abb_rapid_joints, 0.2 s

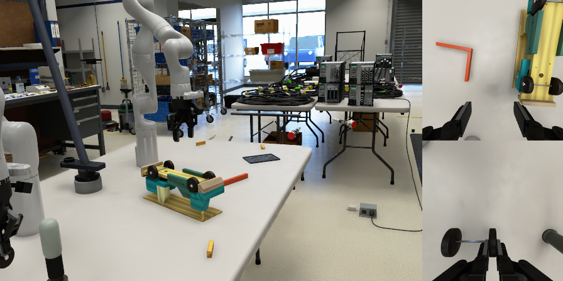R joints -83 26 -45 124 29 40 112, 272 -572 121, 0 0 -100, 100 5 0, 11. L joints 52 13 23 114 -6 54 -10, 350 140 203, 0 0 -100, -29 -96 0, 68. Camera 990 -1062 509, -39 89 -24, 92 39 -4
T_ROB_R: MoveAbsJ [-83.3,25.8,-45.0,124.2,28.9,40.4,111.8], vmax, fine, tool0;
T_ROB_R: g_MoveTo 10.9;
T_ROB_L: MoveAbsJ [52.0,12.7,22.9,114.0,-6.1,54.1,-9.7], vmax, fine, tool0;
T_ROB_L: g_MoveTo 68.4;

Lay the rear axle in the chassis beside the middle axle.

T_ROB_R: MoveAbsJ [-78.0,20.7,-44.9,127.4,22.8,40.0,99.4], vmax, fine, tool0;
T_ROB_R: g_MoveTo 0.0;
T_ROB_L: MoveAbsJ [46.5,10.7,25.3,116.3,-5.8,53.9,-5.1], vmax, fine, tool0;
T_ROB_L: g_MoveTo 76.8;
